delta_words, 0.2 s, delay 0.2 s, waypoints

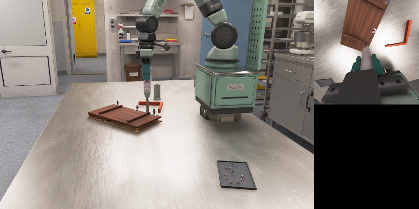R -43 236 1208, 0 100 0, 8 0 100, 32. Camera 443, 0 29 96, 100 0 0

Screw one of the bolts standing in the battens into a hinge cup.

R right 0 cw 1 close 32
